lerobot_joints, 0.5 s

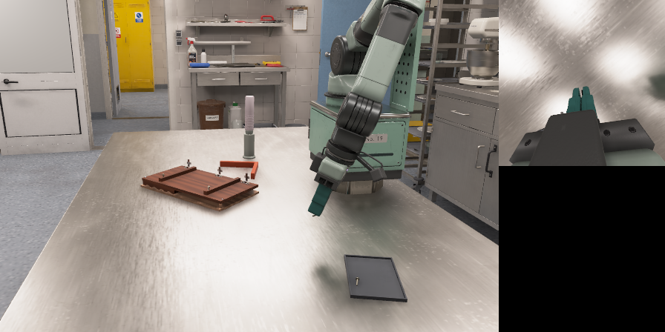R joints -90 55 -26 109 6 24 99, 222 356 79, 29 -17 -94, -53 -85 0, 6. Camera 513 1210 443, -16 -94 -29, -99 16 0
{"j1.pos": -90.0, "j2.pos": 54.8, "j3.pos": -26.4, "j4.pos": 109.1, "j5.pos": 6.0, "j6.pos": 24.2, "j7.pos": 99.3, "grip.pos": 6}

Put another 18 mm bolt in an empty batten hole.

{"j1.pos": -50.2, "j2.pos": 44.0, "j3.pos": -4.1, "j4.pos": 124.1, "j5.pos": 8.0, "j6.pos": 11.8, "j7.pos": 75.9, "grip.pos": 4}
